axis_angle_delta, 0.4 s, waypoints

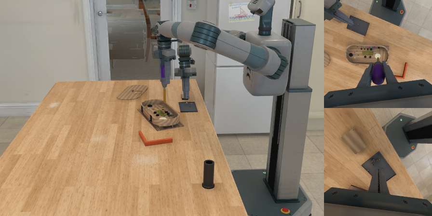R 436 -140 817, -4 23 -97, -69 70 19, 2. L 569 108 994, -1 -5 -100, -50 86 -4, 34. Base. Camera 646 1947 1562, -3 -93 -36, -100 4 -1

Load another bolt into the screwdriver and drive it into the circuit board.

right position: 0.3 0.0 1.3; rotation: 0.18 0.41 -0.89 51.0; gripper: 0.3
left position: -6.9 -6.1 1.5; rotation: -0.96 -0.17 0.23 13.3; gripper: 2.8
base: 0.0 0.0 0.0
